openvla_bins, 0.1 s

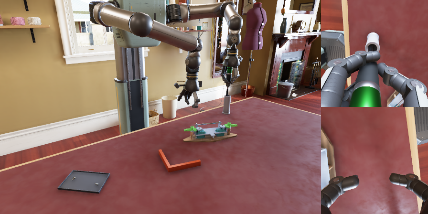R 162 -5 1108, 0 95 31, -35 -29 89, 44, tips 0 -32 129, 23 102 129, 0 30 130, -23 97 134. L 407 -153 1219, 2 94 35, 54 28 -79, 23, tips 0 12 142, 23 -1 140, 0 -29 147, -23 -1 140. Base. Camera 1256, -2 -94 -35

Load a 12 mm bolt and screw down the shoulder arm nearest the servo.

128 128 128 128 128 128 90 128 128 128 128 128 128 128 128 128 128 128 128 128 117 124 128 128 128 16 128 128 128 128 128 128 128 129 127 128 128 128 128 128 128
